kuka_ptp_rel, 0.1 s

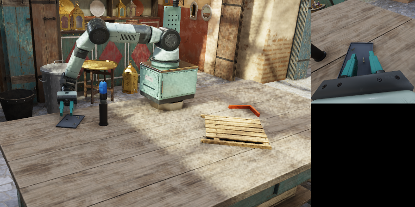R joints 101 78 -23 83 94 80 23, -50 -575 39, 79 -35 -50, -41 -91 0, 35. Camera 1391 -1048 645, -77 54 -35, 56 83 4

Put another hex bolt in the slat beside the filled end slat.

PTP_REL {A1 0.06, A2 0.27, A3 0.07, A4 -0.23, A5 0.05, A6 -0.06, A7 -0.05}
GRIP(10.8)
